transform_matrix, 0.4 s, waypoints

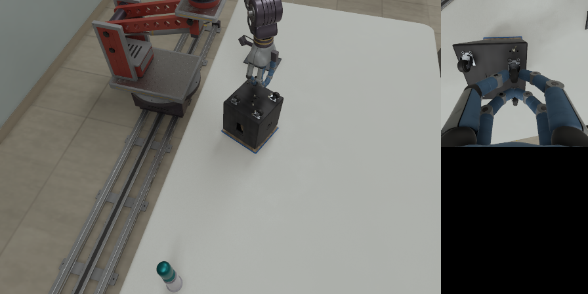R 697 -608 221, 7 -5 -100, 40 92 -1, 14, tips 19 -15 146, 18 15 146, -18 5 145, -18 -5 145. Base. Camera 774 -1386 1001, -15 52 -84, 96 27 0
matrix: -0.913 0.401 0.074 0.697 0.399 0.916 -0.047 -0.608 -0.086 -0.013 -0.996 0.221; gripper: 0.014; thumb: 0.019 -0.015 0.146; index: 0.018 0.015 0.146; middle: -0.018 0.005 0.145; ring: -0.018 -0.005 0.145
base: 0.000 0.000 0.000

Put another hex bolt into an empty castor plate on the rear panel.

matrix: -0.913 0.402 0.073 0.696 0.399 0.916 -0.046 -0.606 -0.085 -0.013 -0.996 0.240; gripper: 0.000; thumb: 0.019 -0.006 0.143; index: 0.018 0.001 0.141; middle: -0.018 -0.006 0.140; ring: -0.018 0.005 0.140
